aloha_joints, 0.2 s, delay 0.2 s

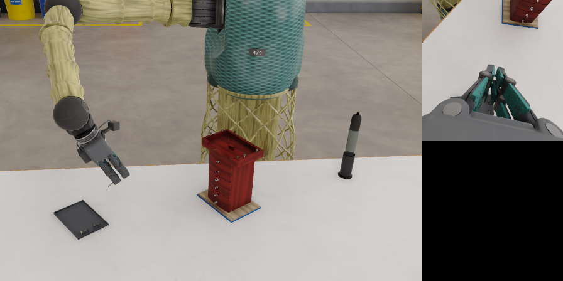R joints 104 56 58 84 -52 -74 -103, 764 -394 143, -21 40 -89, 88 48 1, 6. Torso joints 661. Base. Camera 1823 -92 854, -87 -4 -49, -6 100 3
[1.807, 0.978, 1.013, 1.460, -0.902, -1.298, -1.805, 0.05, 0.661, 0.000, 0.000, 0.000]

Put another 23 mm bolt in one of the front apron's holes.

[1.725, 0.968, 1.116, 1.463, -0.649, -1.287, -1.746, 0.00, 0.668, 0.000, 0.000, 0.000]
